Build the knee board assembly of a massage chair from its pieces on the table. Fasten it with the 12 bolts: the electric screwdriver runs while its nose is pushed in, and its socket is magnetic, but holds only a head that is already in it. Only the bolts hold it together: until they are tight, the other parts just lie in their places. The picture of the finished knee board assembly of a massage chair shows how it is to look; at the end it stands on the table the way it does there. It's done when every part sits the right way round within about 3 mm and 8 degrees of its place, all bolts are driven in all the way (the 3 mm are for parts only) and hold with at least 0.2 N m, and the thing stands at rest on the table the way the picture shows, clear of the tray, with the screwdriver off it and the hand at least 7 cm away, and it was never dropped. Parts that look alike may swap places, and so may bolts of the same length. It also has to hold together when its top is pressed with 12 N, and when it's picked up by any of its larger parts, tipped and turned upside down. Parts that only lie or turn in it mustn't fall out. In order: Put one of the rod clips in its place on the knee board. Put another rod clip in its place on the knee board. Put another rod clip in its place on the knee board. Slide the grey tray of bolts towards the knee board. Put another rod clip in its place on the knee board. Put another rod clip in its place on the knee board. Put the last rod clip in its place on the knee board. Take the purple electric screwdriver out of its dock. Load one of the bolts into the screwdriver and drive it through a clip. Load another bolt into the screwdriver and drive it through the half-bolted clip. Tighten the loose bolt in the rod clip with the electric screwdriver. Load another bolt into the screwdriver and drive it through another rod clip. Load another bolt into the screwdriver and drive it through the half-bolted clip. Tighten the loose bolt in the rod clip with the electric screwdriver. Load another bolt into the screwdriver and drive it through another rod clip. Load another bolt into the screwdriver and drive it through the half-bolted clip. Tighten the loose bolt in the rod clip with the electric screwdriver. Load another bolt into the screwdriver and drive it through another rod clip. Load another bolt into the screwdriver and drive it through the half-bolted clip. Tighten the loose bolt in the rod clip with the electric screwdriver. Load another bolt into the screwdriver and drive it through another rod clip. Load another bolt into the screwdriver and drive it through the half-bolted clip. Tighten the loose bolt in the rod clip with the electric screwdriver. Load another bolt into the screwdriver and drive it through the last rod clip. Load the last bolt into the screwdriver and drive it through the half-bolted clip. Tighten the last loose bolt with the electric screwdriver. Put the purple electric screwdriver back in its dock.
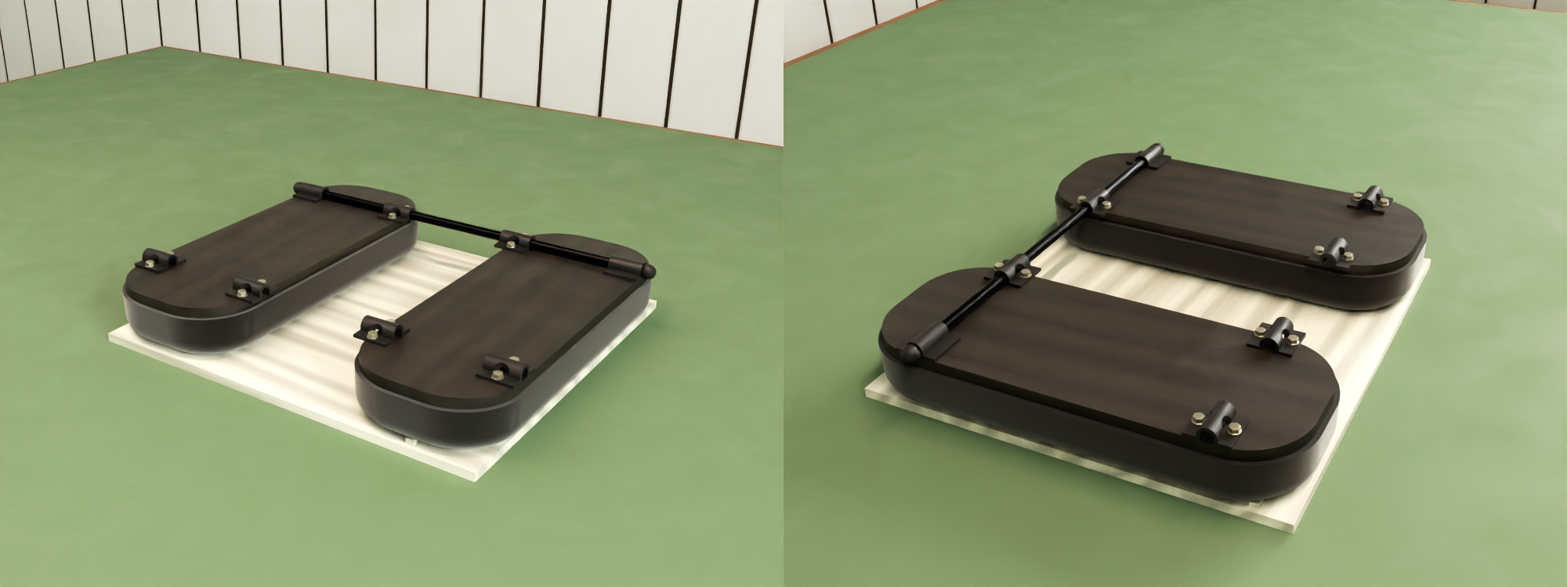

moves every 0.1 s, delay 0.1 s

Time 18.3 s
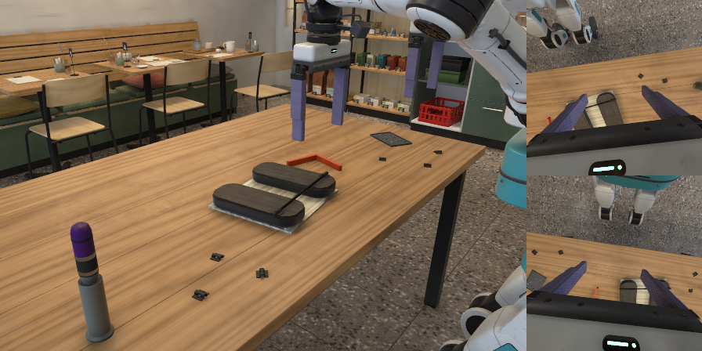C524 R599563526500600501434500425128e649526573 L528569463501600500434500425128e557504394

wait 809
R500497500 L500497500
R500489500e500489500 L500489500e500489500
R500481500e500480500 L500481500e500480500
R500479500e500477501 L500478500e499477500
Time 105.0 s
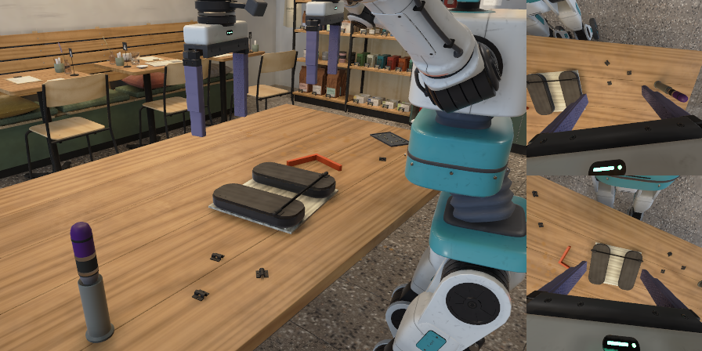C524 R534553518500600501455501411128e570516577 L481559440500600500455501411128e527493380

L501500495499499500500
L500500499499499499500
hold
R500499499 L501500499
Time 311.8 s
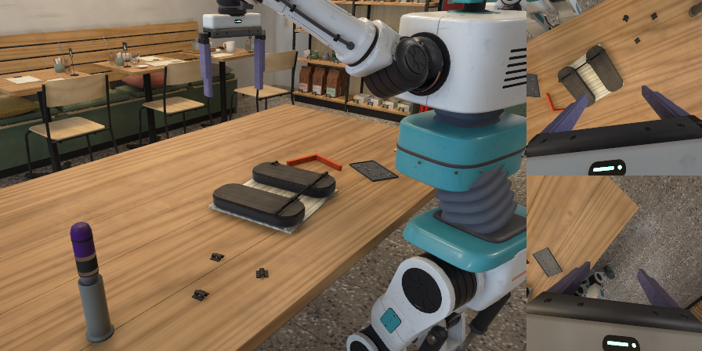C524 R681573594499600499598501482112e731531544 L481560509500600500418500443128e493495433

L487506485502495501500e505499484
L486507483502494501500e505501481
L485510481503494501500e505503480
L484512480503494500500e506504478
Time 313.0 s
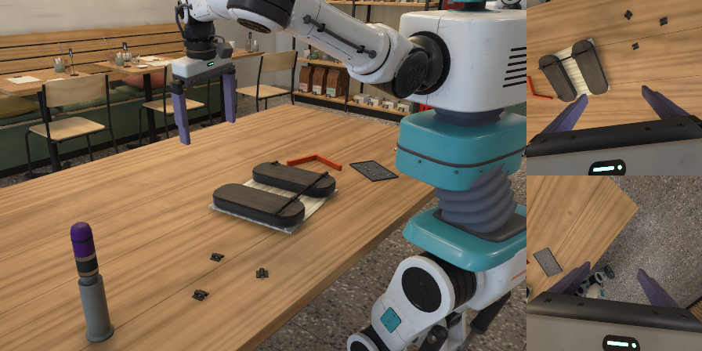C524 R682573594499600499598501482112e731531544 L469580487504598518435516426128e499506406

L508524497504498496500e502517489
L510523499505499496500e501517490
L510520501505499496500e500514492
L511518503504500496500e499513494
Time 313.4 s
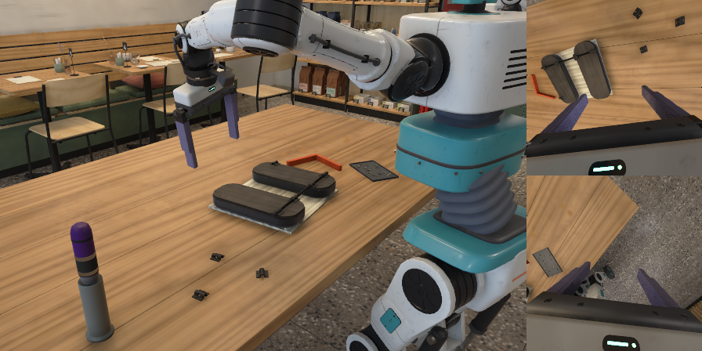C524 R681573594499600499598501482112e731531544 L472590486509596526438526426128e500513402

L510515504503500497500e499512496
L509512504502500498500
L506508503502501499500e500507498
L504506502501501499500
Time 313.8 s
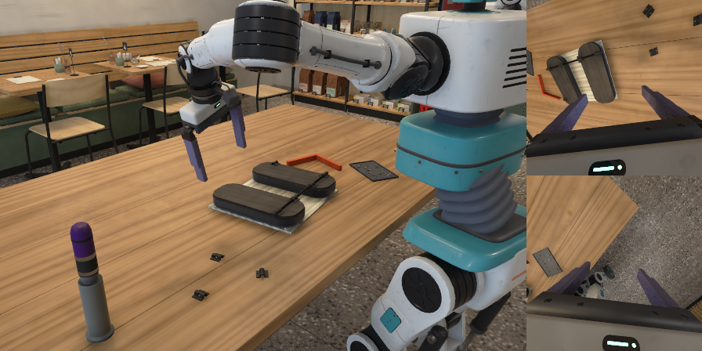C524 R682573594499600499598500482112e731532544 L476596487513594530440532427128e500517401

L502503501
hold
hold
hold
hold
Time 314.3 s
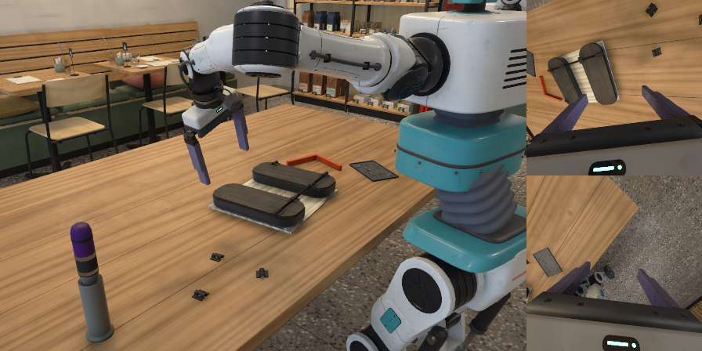C524 R682573594499600499598500482112e731532544 L477597488514594530439533427128e500518401

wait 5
L500500499
L499501497500499500500
L497503494499498500500e502503497
L495504491498498501500e502506495
L494505489497498502500e503506495
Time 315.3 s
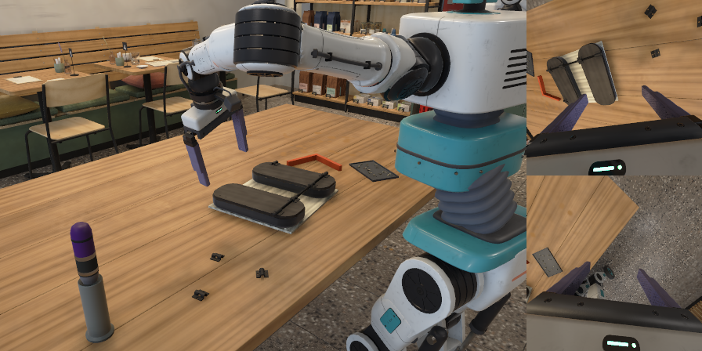C524 R682573594499600499598500482112e731532544 L476598486513595530441532426128e500519399

Re500499500 L494507486497497502500e503505494
L494509483496496501500e504507493
Re500497499 L493509482496496501500e504507494
L493512480495496501500e504510493
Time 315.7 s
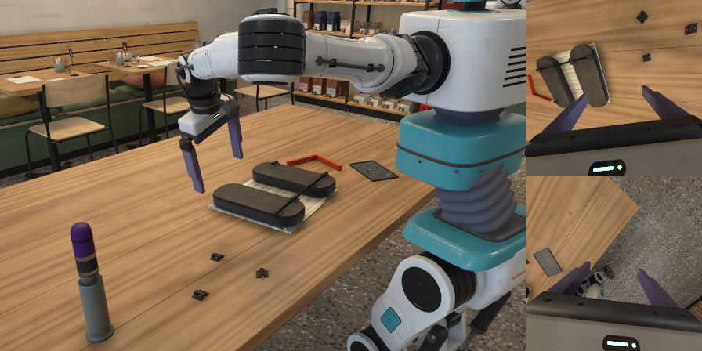C524 R682573594499600499598501482112e731532544 L474602479510596525444527422128e502521397

Re500499500 L493512480495496502500e504511493
L494514480495496502500e504512493
L495515480495495501500e505514493
L496515481495495501500e504514494
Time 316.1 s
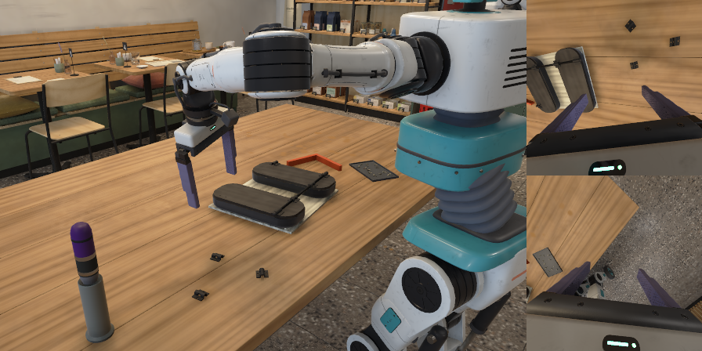C524 R682573594499600499598501482112e731532544 L471607471506598519448520417128e504526393

L498516482494496501500e503516495
L498515485495497501500e502515496
L499517486495497501500e502516497
Re500500500 L499516488495497501500e502516498
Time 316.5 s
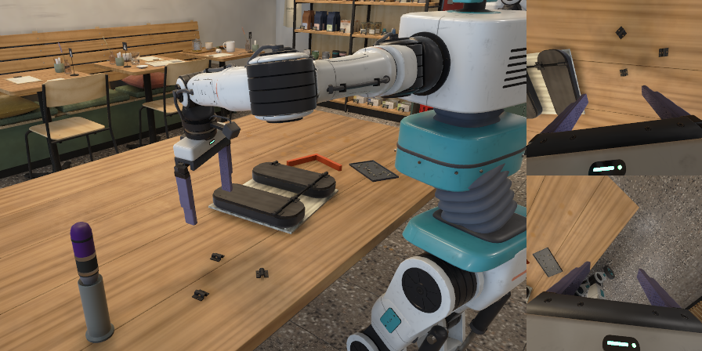C524 R682573594499600499598500482112e731532544 L470614463504599512453513413128e505533392

L500515491496497501500e501516499
Re500498500 L500513493496498501500e501514500
L501513494496499501500e500514501
L501511497497499501500e499512502
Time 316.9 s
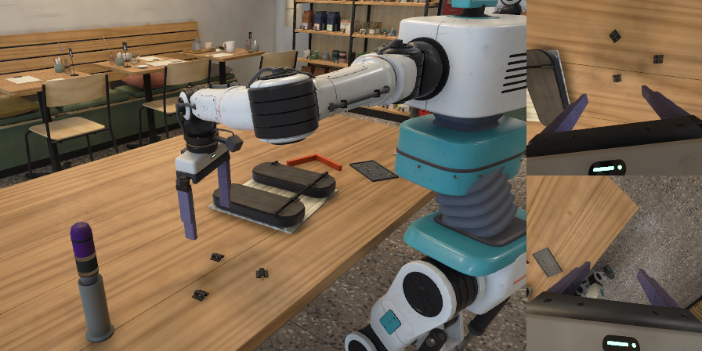C524 R682573594499600499598501482112e731532544 L470620459503600506456506410128e506540392

Re500499500 L501511497497499501500e500512502
L500508498497499501500e500510502
L500507499
L501507499498500501500e499506502
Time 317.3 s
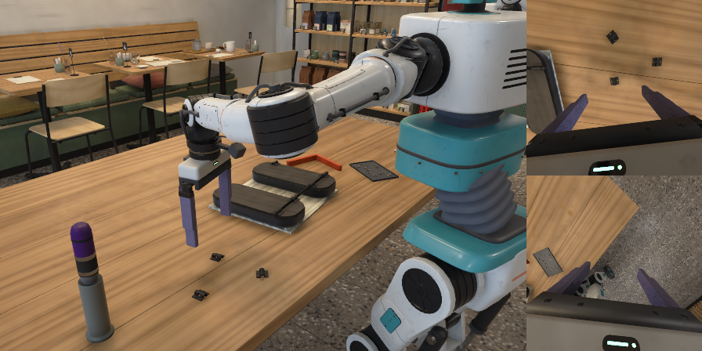C524 R681573594499600499598501482112e731531544 L470624458501600502457502410128e506543392

L501504500
hold
hold
hold
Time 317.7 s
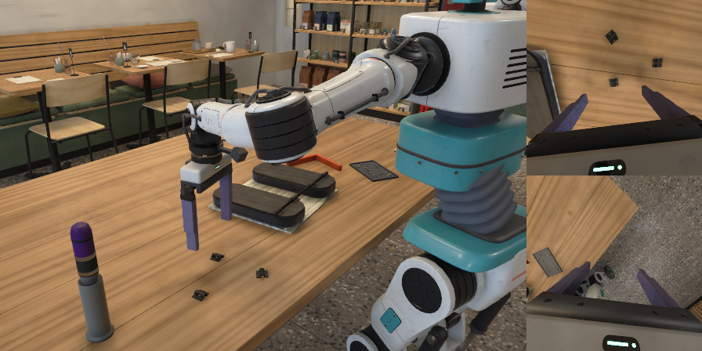C524 R682573594499600499598500482112e731531544 L470626458501600500457500410128e505545393

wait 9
L500502500500500500460
L500506500500500500460
L500510500500500500460
L499513500500500500460e495494504
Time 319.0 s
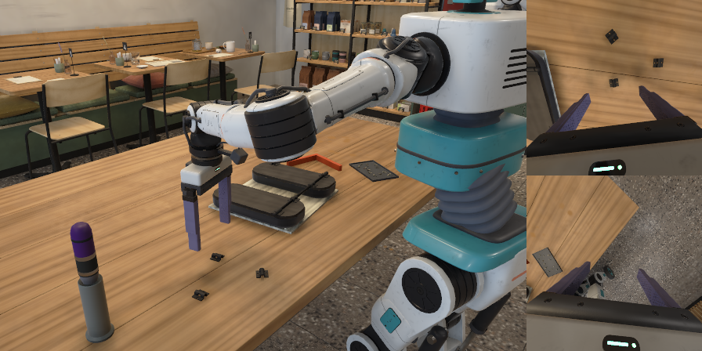C524 R682573594499600499598500482112e731531544 L470629458501600500457500410094e505544393

L499514500500500500460
L500511500500500500460e494492504
Re500500501 L500507500500499500460
L501504501500500500467e498497502
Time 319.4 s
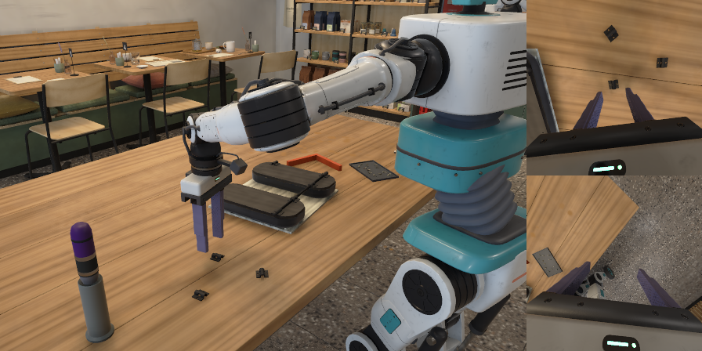C524 R682573594499600499598500482112e731532544 L470634458501600500458500409036e502540395

Re500497499
L500500499500500500500
hold
L500500500
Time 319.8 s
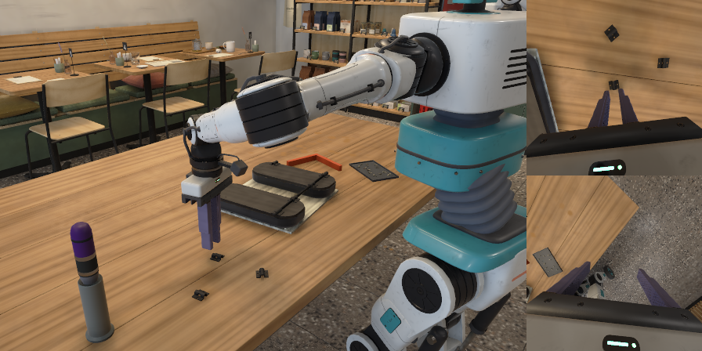C524 R682573594499600499598501482112e731532544 L470634458501600500458500409021e502540395

hold
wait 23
L502504499
L504508497
L505511496
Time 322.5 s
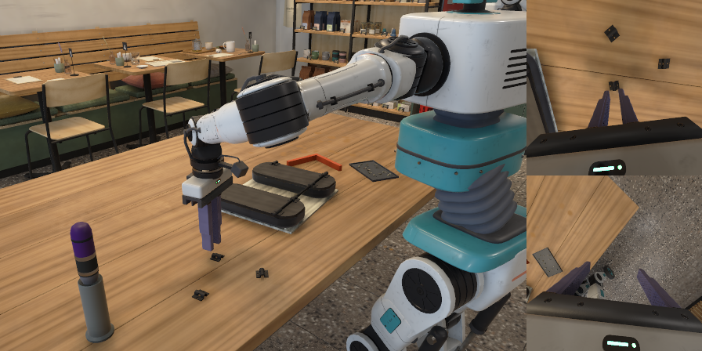C524 R682573594499600499598500482112e731532544 L471635458501600500458500409021e502540395

L506512495500501500500
L504510497
L502508499e496495503
L501505500
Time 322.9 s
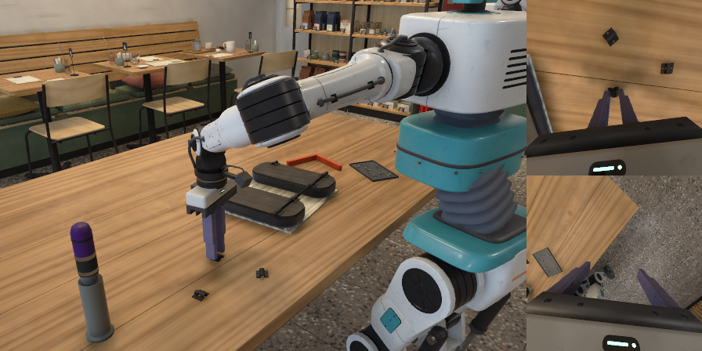C524 R682573594499600499598500482112e731532544 L472640457501600500457500410021e502539396

hold
hold
L500500500500500500479
hold
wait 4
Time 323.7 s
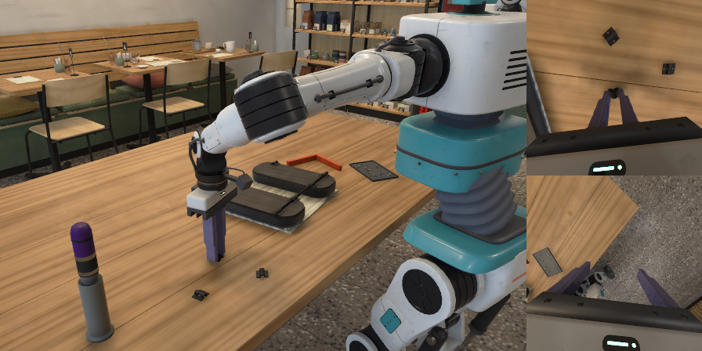C524 R682573594499600499598500482112e731532544 L473640457501600500457500410021e501539396

hold
hold
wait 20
L500499500
L500492499
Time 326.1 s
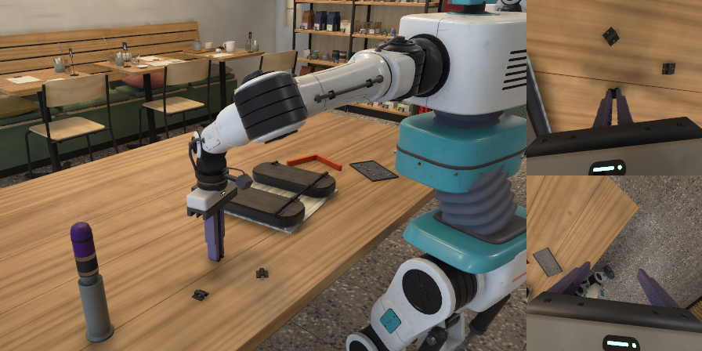C524 R682573594499600499598500482112e731532544 L473640457501600500457500410011e501539396

L501483500500498500500
L501473502500494500500
L500467504500489500500
L499467506500486499500
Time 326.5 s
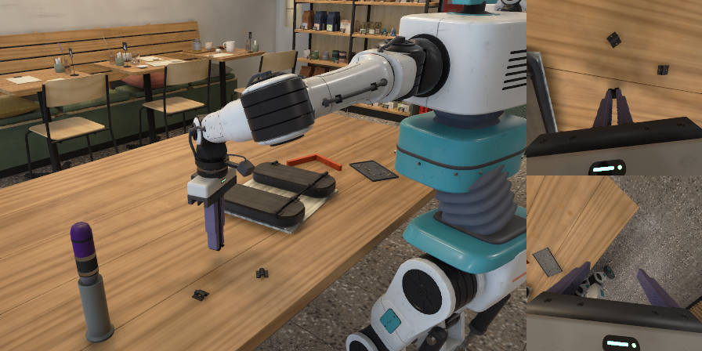C524 R682573594499600499598500482112e731532544 L473629457500600500465500406011e505539393

L499471508499484499500
L499474511499483500500
L499475514500482500500
L499476517500482500500
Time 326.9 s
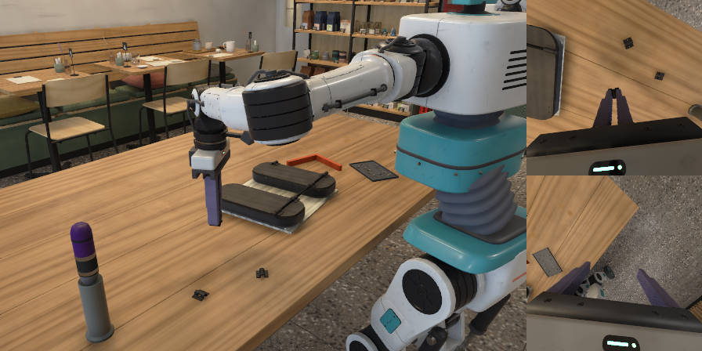C524 R682573594499600499598500482112e731532544 L472617462501600500490500400011e503539394

L499478520500483500500
L499481523500483500500
L498484524500483500500
L498487525500483500500
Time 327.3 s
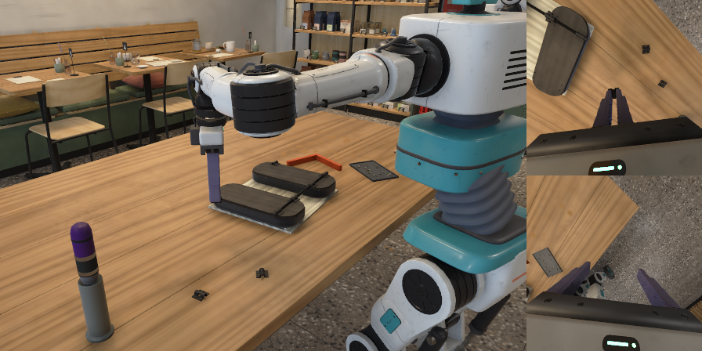C524 R682573594499600499598500482112e731532544 L471609471500600500516500401011e497537401

L498489527501483500500
L498493529501483500500
L498497529501483500500
L498500529500483500500e486491526
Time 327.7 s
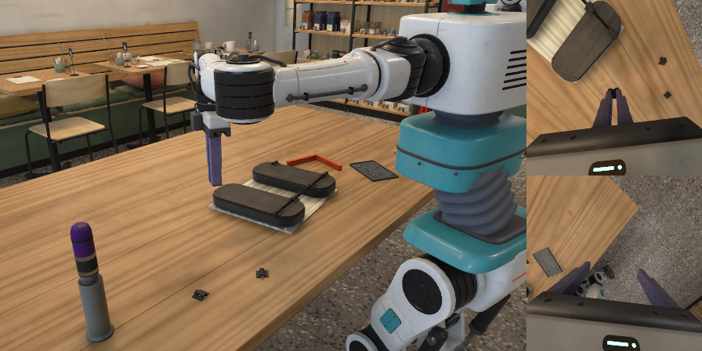C524 R682573594499600499598500482112e731532544 L470605484501600500541500409011e491535411

L499502529500483500500
L499506528500483500500
L499510528501482500500e490494526
Re500503501 L499512527501482500500
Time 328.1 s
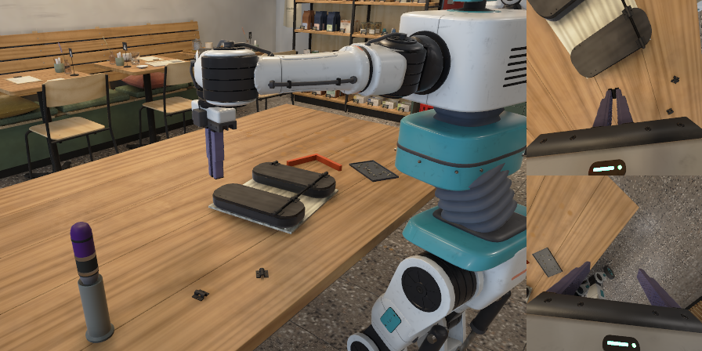C524 R682573594499600499598500482112e731530544 L470608496501600500564499423011e485532423

L499513524501483501500e493497524
Re499504502 L500516521500485501500
L500517518501486500500e496498520
L500522513501489500500
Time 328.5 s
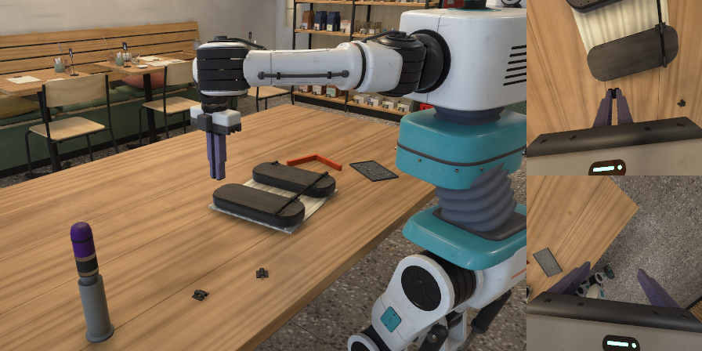C524 R682573594499600499598500482112e731531544 L470615505501600500580499441011e482532433

L499521511501492500500
L500520505500496500500
L500513502
L500507501
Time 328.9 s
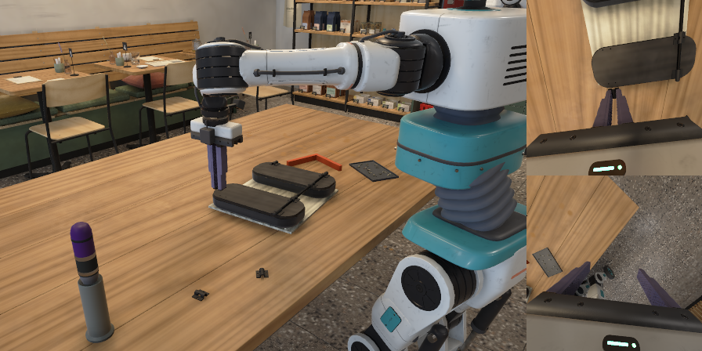C524 R682573594499600499598500482112e731531544 L469623508501600501585500447011e481533437

hold
hold
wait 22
L500501501
L502504505499499501500
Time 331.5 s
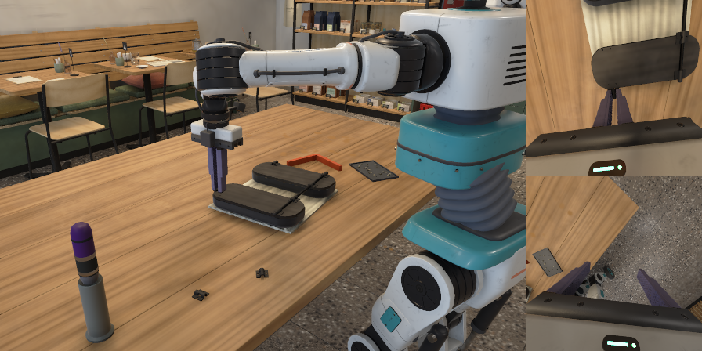C524 R682573594499600499598500482112e731531544 L469624508501600501584500447011e481534437

L503508508
L504510508499499501500
L503511506499500501500
L501510503
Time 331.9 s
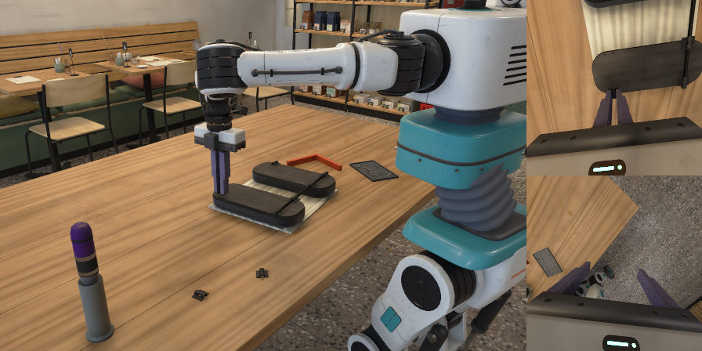C524 R682573594499600499598500482112e731531544 L471627511499600499585500448011e481534441

L500507501500500500500
L500503500
hold
hold
hold
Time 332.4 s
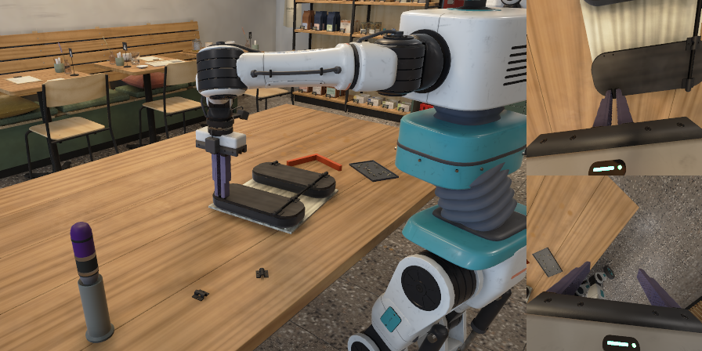C524 R682573594499600499598500482112e731531544 L471629512499600499585500447011e481535443

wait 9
L500500500500500500514
L500500500500500500510
hold
hold
hold
hold
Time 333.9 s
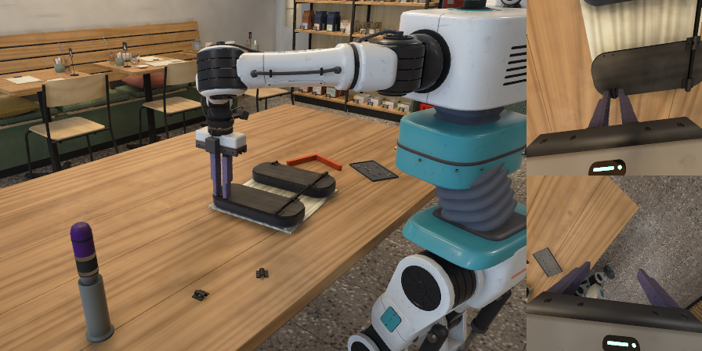C524 R682573594499600499598500482112e731531544 L471629512499600499585500447021e481535443

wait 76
L500498500
L500491499
L502482496500499500500
L506475486500497500500
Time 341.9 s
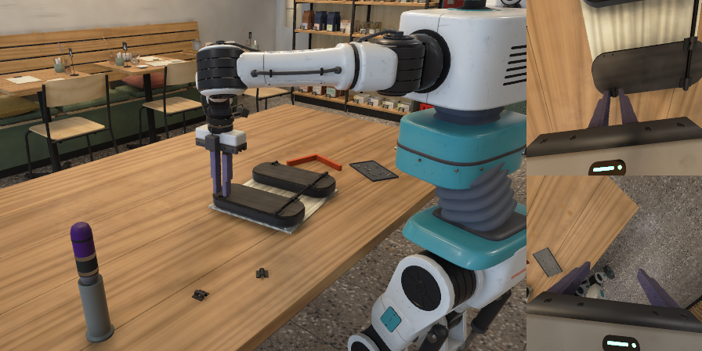C524 R682573594499600499598500482112e731531544 L471626511499600499585500448021e481534441

L511473475500495500500
L514477464500492500500
L515483457500490499500
L516487453500489499500
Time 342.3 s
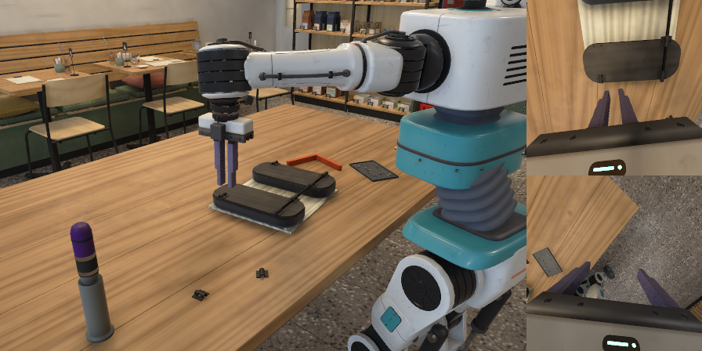C524 R682573594499600499598501482112e731531544 L476616499499600500590501456021e483533429

L516490452500489499500
L517494454499489499500
L517498455499489499500
L516503455500489499500e532508457
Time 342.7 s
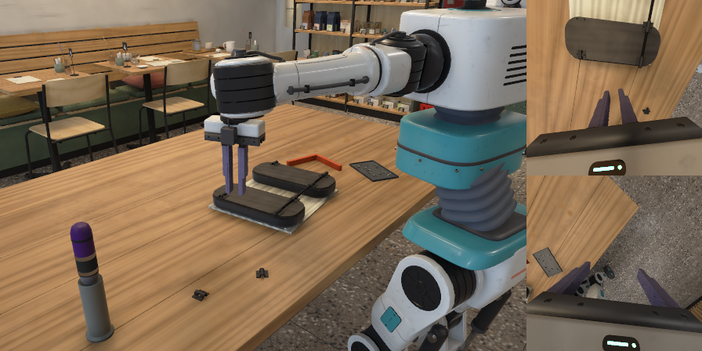C524 R682573594499600499598501482112e731531544 L484612476499600500596501473021e495535403

L516506455500489499500
L517507455500489499500e540508461
Re500496499 L517509455500489500500
L516513455499489500500e547504467
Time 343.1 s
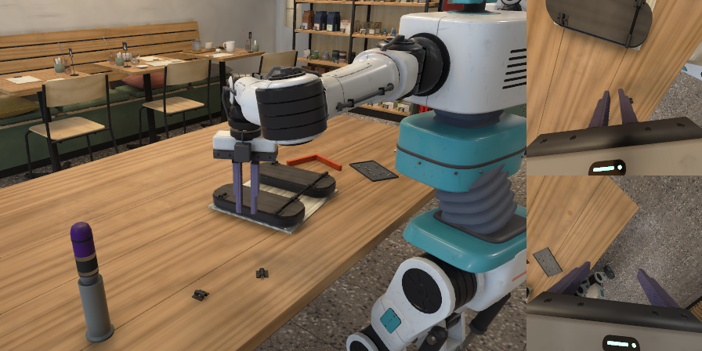C524 R681573594499600499598501482112e731532544 L490615459500600501599500488021e508537389

L514518457499489499500
L512523464500490499500
L510526471500492500500e529499487
Re500501501 L506526481500495500500
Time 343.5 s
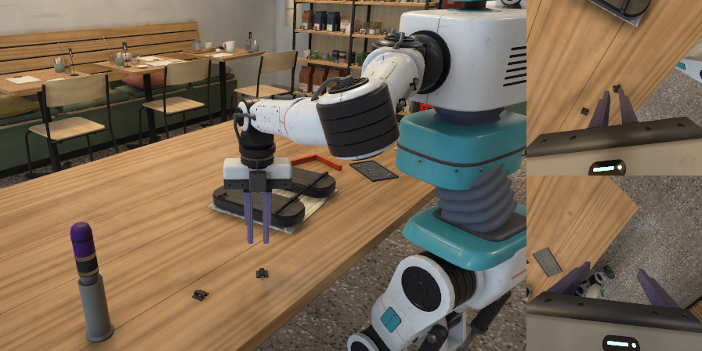C524 R682573594499600499598501482112e731531544 L497625441500600501600500505021e531537376

L504524489500497500500e505502498
Re501496499 L502519494
L502513498e500506501
L500505500
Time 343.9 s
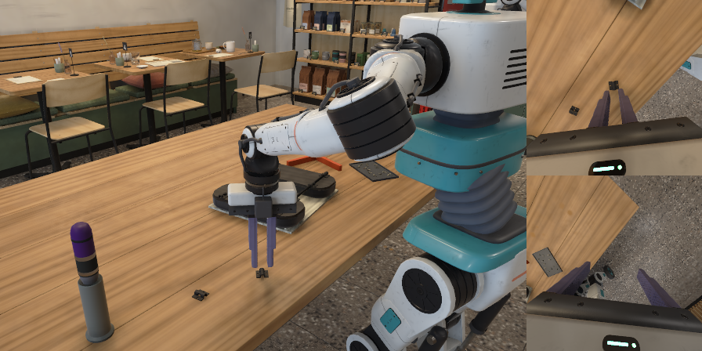C524 R682573594499600499598500482112e731530544 L498633438500600501600500508021e531537376

hold
L500500500
hold
hold
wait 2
